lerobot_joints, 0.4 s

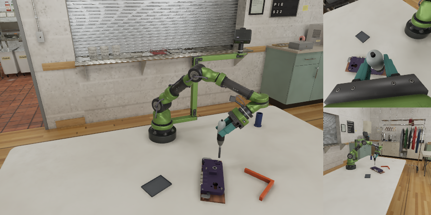R joints -33 41 10 71 -89 144 -88, 361 172 199, -19 -73 -65, -97 25 0, 38. Camera 1160 -344 725, -88 26 -40, 29 96 -2
{"j1.pos": -33.4, "j2.pos": 41.2, "j3.pos": 10.3, "j4.pos": 71.2, "j5.pos": -89.4, "j6.pos": 144.2, "j7.pos": -88.1, "grip.pos": 41}

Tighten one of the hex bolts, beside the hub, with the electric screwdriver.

{"j1.pos": -32.2, "j2.pos": 41.9, "j3.pos": 11.9, "j4.pos": 72.8, "j5.pos": -87.7, "j6.pos": 141.2, "j7.pos": -84.3, "grip.pos": 30}
